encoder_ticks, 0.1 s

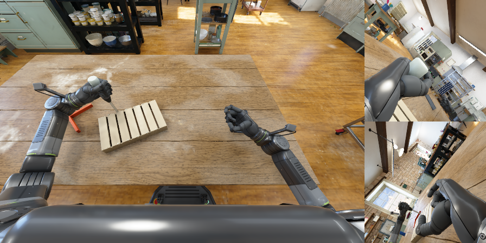R joints -11 39 -2 112 140 -42 -2, 373 -171 925, -6 98 21, 100 6 0, 30, tips 16 16 107, 16 78 107, 6 44 74, -10 40 66, -21 39 59. L joints 22 45 -3 79 143 -73 1, 468 287 987, -26 -96 10, -96 24 -16, 0, tips 35 -63 103, 20 -37 69, 5 -35 69, -9 -31 64, -22 -30 62. Torso joints 251. Base. Head 0 53. Camera 101 0 1326, 53 0 -85, 0 -100 0
1926,2495,2029,3325,3643,1574,2030,30,16,16,107,16,78,107,6,44,74,-10,40,66,-21,39,59,2300,2561,2008,2944,3670,1221,2055,0,35,-63,103,20,-37,69,5,-35,69,-9,-31,64,-22,-30,62,251,0,0,2048,2049,2655

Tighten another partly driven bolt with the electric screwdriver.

1926,2495,2029,3325,3643,1574,2030,29,15,16,107,16,78,107,6,44,74,-10,40,66,-21,39,59,2301,2558,2006,2937,3666,1218,2051,0,34,-65,102,21,-46,56,5,-46,60,-10,-43,53,-22,-41,47,251,0,0,2048,2049,2655
